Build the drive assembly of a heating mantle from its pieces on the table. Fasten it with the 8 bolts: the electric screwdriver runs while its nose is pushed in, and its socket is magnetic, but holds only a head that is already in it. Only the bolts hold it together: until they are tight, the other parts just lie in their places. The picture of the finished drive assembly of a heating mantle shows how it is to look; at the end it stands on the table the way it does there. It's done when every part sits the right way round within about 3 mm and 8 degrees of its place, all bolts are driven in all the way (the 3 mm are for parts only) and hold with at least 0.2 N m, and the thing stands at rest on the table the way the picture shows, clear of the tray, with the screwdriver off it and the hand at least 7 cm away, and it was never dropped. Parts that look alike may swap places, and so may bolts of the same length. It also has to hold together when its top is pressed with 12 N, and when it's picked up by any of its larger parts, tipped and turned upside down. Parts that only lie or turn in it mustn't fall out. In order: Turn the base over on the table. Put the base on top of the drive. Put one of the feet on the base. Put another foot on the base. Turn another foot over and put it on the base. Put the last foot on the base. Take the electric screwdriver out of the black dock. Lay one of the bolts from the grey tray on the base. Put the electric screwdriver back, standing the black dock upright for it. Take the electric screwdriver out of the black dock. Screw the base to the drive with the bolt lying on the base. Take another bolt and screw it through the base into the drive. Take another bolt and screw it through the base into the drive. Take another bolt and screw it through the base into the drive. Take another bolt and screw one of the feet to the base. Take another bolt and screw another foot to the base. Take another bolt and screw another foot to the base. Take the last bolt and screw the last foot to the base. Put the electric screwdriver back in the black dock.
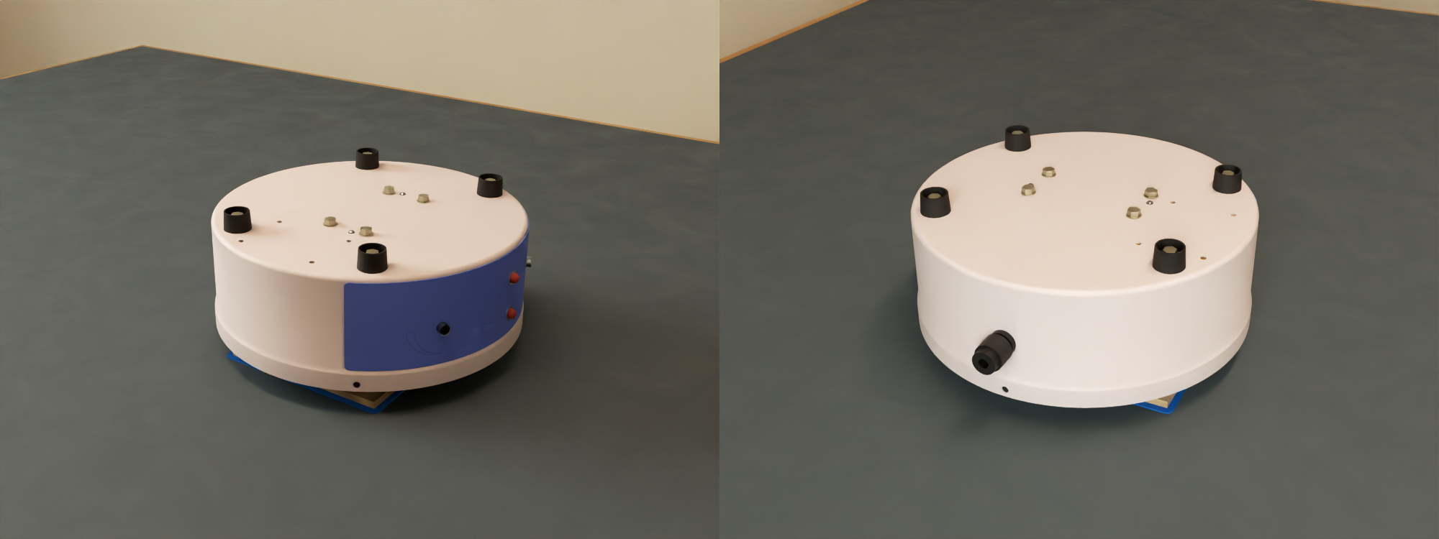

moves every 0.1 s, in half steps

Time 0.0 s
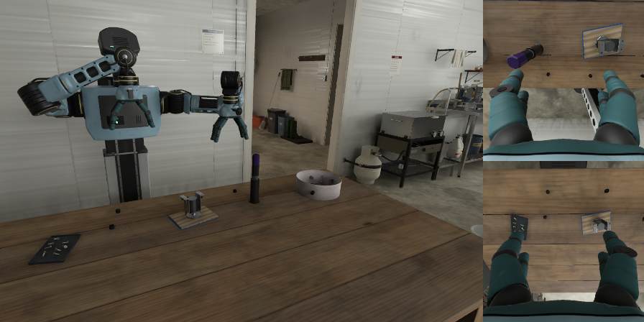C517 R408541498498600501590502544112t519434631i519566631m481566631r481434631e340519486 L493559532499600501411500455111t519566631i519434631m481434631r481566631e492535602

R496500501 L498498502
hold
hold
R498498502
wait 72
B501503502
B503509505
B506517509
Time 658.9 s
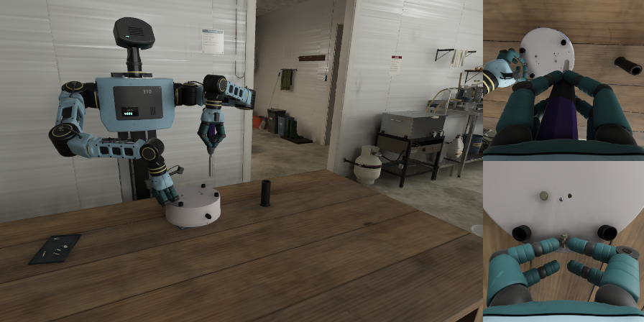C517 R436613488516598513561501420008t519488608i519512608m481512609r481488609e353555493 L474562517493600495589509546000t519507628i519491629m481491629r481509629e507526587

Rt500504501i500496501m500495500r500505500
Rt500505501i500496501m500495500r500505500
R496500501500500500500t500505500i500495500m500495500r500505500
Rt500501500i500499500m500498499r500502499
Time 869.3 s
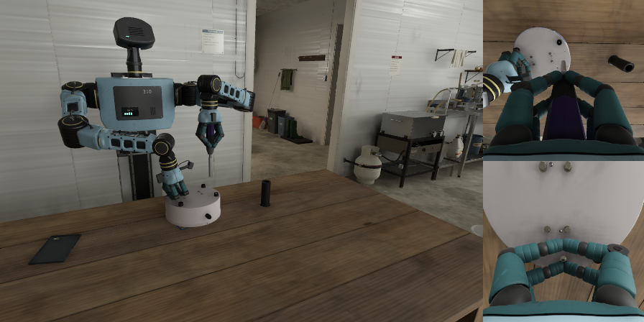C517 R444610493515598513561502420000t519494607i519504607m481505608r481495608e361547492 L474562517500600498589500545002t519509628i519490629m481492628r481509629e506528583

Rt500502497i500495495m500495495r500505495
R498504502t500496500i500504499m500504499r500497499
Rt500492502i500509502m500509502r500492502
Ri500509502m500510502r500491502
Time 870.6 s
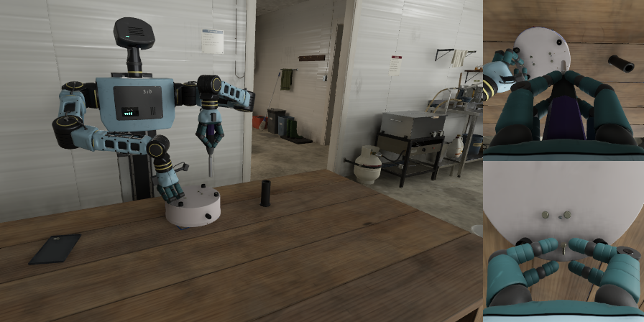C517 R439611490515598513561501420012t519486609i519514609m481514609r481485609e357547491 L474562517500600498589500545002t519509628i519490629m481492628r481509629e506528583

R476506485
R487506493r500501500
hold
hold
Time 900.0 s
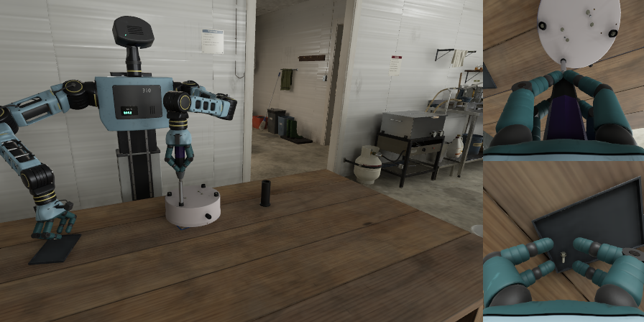C517 R352631460520598498482501402023t519480610i519520610m481520609r481480610e289543503 L451575484499600498599501512000t520507628i519491629m481494628r481508629e486531551

L493498505
L493498505
L497498504
L504498499
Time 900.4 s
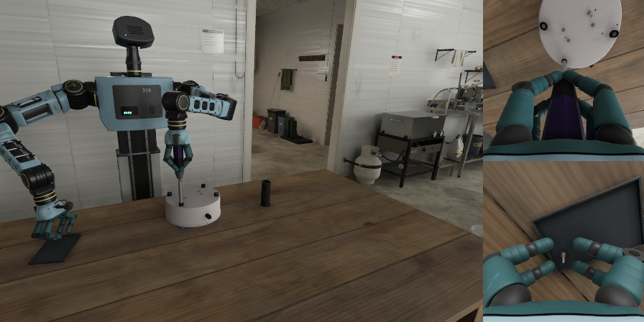C517 R352631460520598498482501402023t519480610i519520610m481520609r481480610e289543503 L450575484500600498599500512000t520507628i519491629m481494628r481508629e485531551

L509498498
hold
L504500503
L498498510
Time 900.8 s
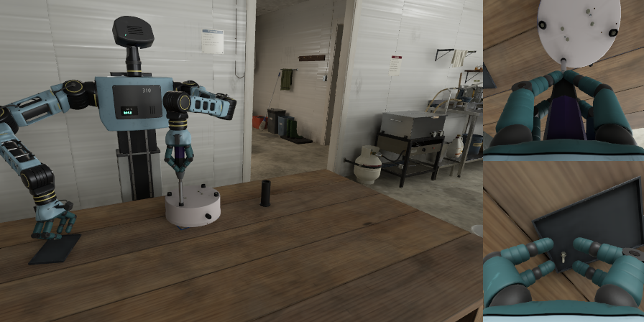C517 R352631460520598498481501402023t519480610i519520610m481520609r481480610e289543503 L451575483499600499599501512000t520507628i519491629m481494628r481508629e485531551

L495498513
hold
L499500504
L501500496
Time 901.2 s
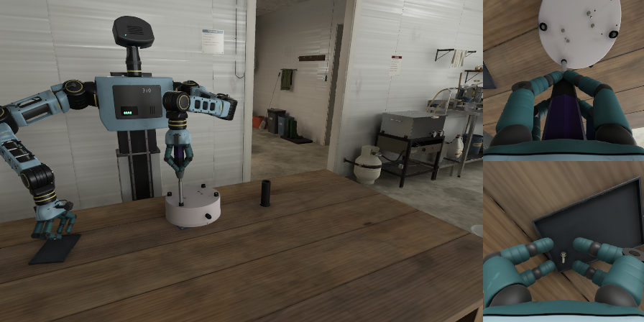C517 R352631460520598498482501402023t519480610i519520610m481520609r481480610e289543503 L451575484500600498599501512000t520507628i519491629m481494628r481508629e486532551

L502498492
hold
hold
L504498509
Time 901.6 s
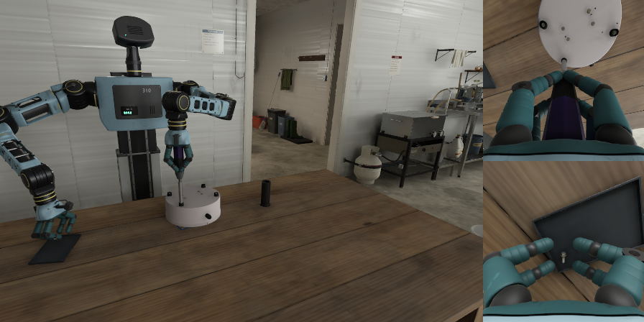C517 R352631460520598498482501402023t519480610i519520610m481520609r481480610e289543503 L451575483500600499599501512000t520507628i519491629m481494628r481508629e485531550

L506498513
L506498513
L501498506
L494500499
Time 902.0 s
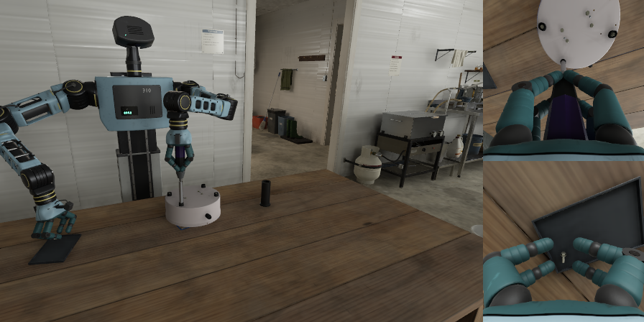C517 R352631460520598498482501402023t519480610i519520610m481520609r481480610e289543503 L451575484499600498599501512000t520507628i519491629m481494628r481508629e486532552

L491498496
L493498497
hold
L503500505
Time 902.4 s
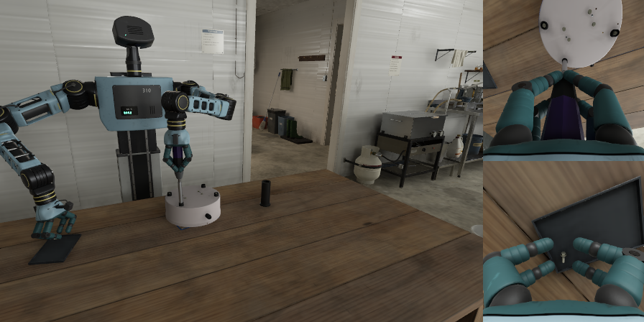C517 R352631460520598498482501402023t519480610i519520610m481520609r481480610e289543503 L450575483500600499599500512000t520507628i519491629m481494628r481508629e485531550

L507498507
hold
hold
hold
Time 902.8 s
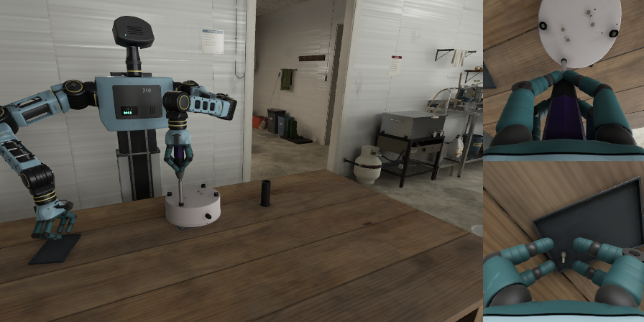C517 R352631460520598498482501402023t519480610i519520610m481520609r481480610e289543503 L451575484499600498599501512000t520507628i519491629m481494628r481508629e486531551

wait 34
L502500502
L502504502
hold
hold
hold
hold
hold
hold
Rt500505500i500495500m500495500r500505500 L501504504
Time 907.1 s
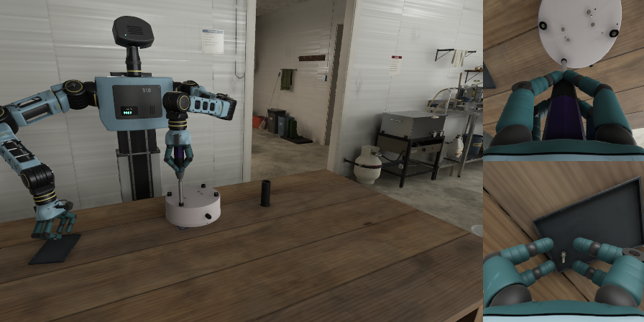C517 R352631460520598498482501402023t519480610i519520610m481520609r481480610e289543503 L451575484499600498599501512000t520507628i519491629m481494628r481508629e486532551

R506500501 L501506504
R512502500500502500500t500506500i500494500m500495500r500505500
R515504499500504500500t500505500i500495500m500495500r500505500 L502506502
R513506498t500501499i500498499m500498499r500502499
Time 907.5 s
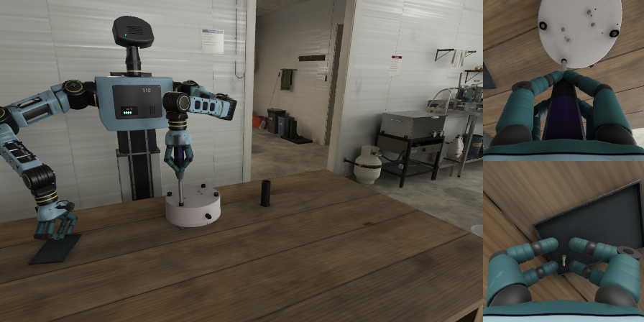C517 R354631460520598498480502402011t519487610i519514610m481515609r481485609e290543502 L451575484499600498599501512000t520507628i519491629m481494628r481508629e486532551

R508506502t500503498i500495497m500495498r500505497
R504506503t500504498i500494497m500495497r500506497 L502506502
R501504504t500504498i500495497
Rt500499501i500501501m500500501r500500501
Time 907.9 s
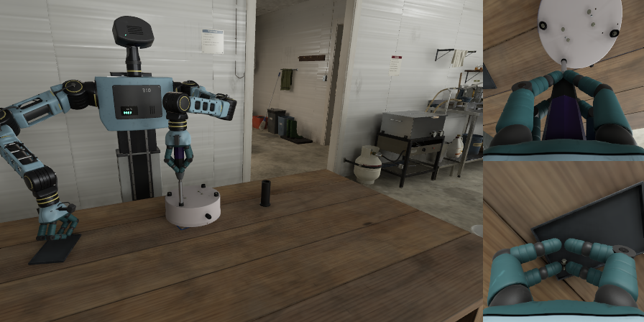C517 R355633459520598497480502402003t519490608i519509607m481510607r481490607e291544502 L451575484499600498599501512000t520507628i519491629m481494628r481508629e486532551

Ri500503502r500498502
L502506502
Rt500504500i500496501m500496501r500504501
Rt500505500i500496501m500496501
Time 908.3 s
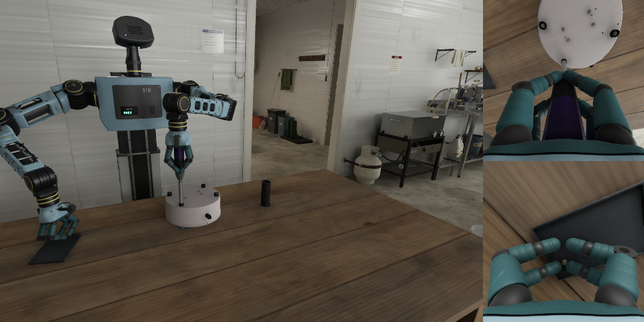C517 R355633460520598497480502402005t519489609i519510609m481510608r481490609e291544502 L451576484499600498599501512000t520507628i519491629m481494628r481507629e485532551

Rt500505500i500495500m500496500 L501506504
Ri500498500
Rt500500499i500498498m500498498r500502498
Rt500501498i500497497m500496497r500503497 L502506502
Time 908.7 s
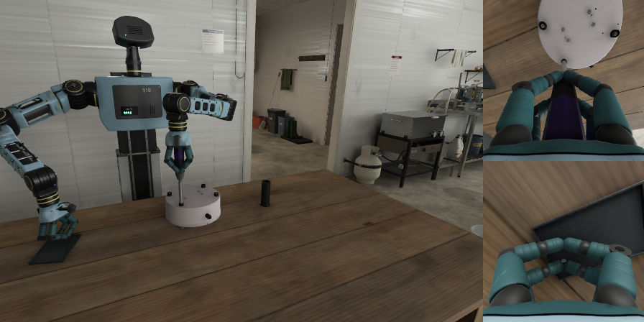C517 R355633460520598497480502402000t519493609i519507609m481508609r481492609e291544502 L451576484499600498599501512000t520507628i519491629m481494628r481508629e486532551

hold
Rr500504497
Ri500497498m500496497 L502506502
hold
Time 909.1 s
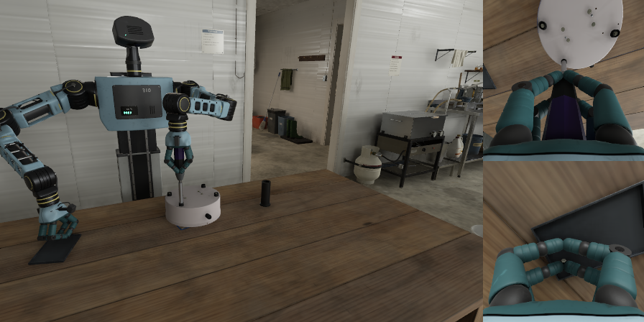C517 R355633460520598497480502402000t519493608i519506608m481508609r481492609e291544502 L451576484499600498599501512000t520507628i519491629m481494628r481507629e486532551

hold
hold
L502506502
R503500496
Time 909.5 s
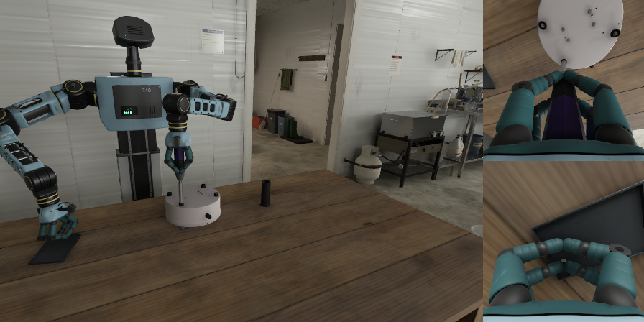C517 R355633460520598497480502402000t519493608i519506608m481508609r481492609e291544502 L451576484499600498599501512000t520507628i519491629m481494628r481507629e486532551

R506500489
R507500483
R506498481 L502506502
R505498485t500500499i500499499m500497498r500503498
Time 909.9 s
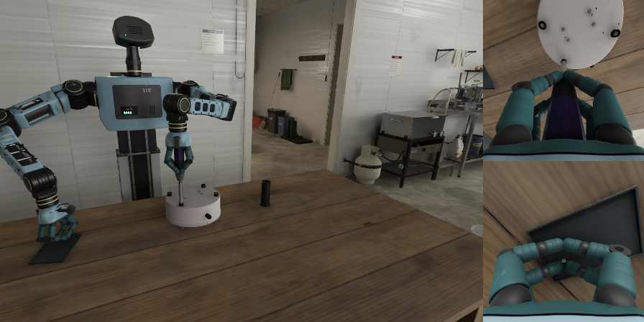C517 R355633457520598498480502402000t519493608i519506608m481508609r481492609e293545501 L451577484499600498599501512000t520507628i519491629m481494628r481507629e485532551

Rt500498500i500502500m500501499r500499499
Rt500495501i500506501m500504501r500495501
Rt500495501i500506501m500505501 L501506504r500477487
Rr500496501 Lm500517490
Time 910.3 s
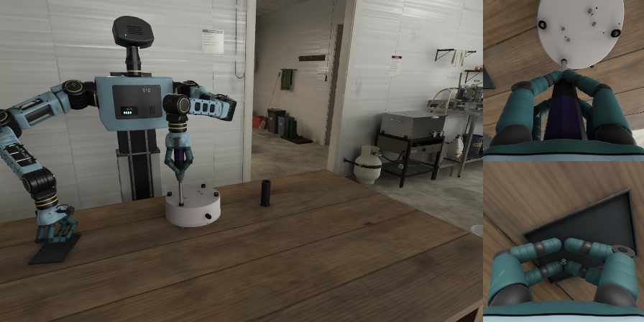C517 R356633456520598497480502402005t519489609i519510609m481510609r481490609e293545501 L451577483499600498599501512000t521506628i519491629m481496628r481508630e486532551

Lt498490495i500522488r500477487
R500496502
R500492502t500498500i500503500m500503500r500497500
R502488502t500495500i500506500m500506500r500494500 L501506504
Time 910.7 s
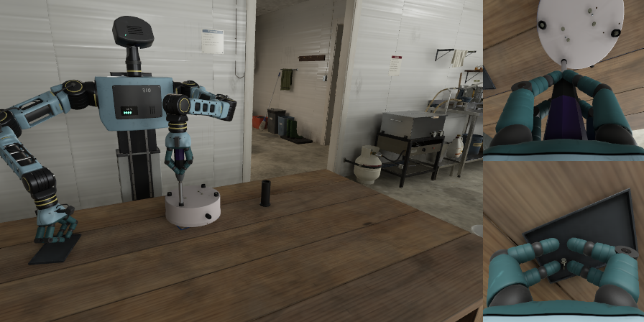C517 R355632456520598497480501402010t519487609i519513609m481513609r481487609e293545501 L451577483499600498599501512000t521506628i519491629m481496628r481508630e486532551

R502486502t500495500
R502488502
hold
hold
